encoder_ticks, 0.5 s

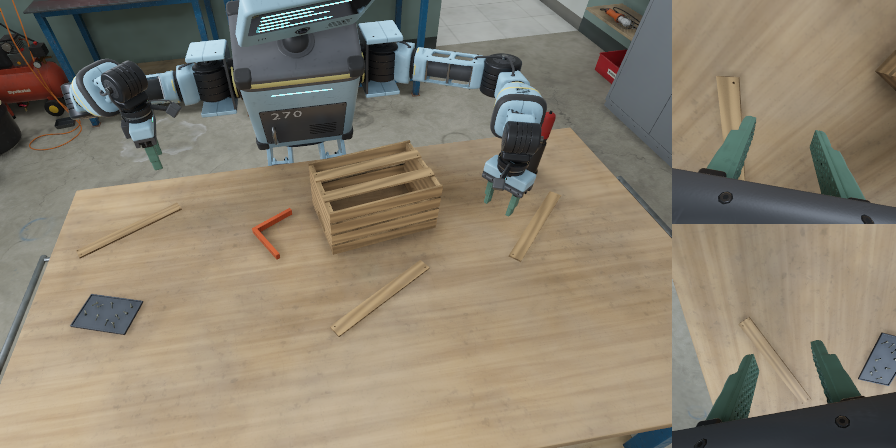R joints 126 83 -63 128 111 -114 -49, 340 -388 267, 0 -1 -100, 99 15 -1, 52. L joints 122 65 -88 86 91 -93 -36, 535 460 133, 0 0 -100, -83 -55 0, 54. Torso joints 349. Base. Camera 1275 -36 931, -68 7 -73, 14 99 -4
3482,2991,1332,3503,3312,746,1490,52,3439,2791,1047,3028,3079,986,1641,54,349,0,0,2048

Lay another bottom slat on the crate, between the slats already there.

3482,2991,1332,3506,3309,746,1491,52,3344,2699,1046,2733,3056,1089,1546,54,349,0,0,2048
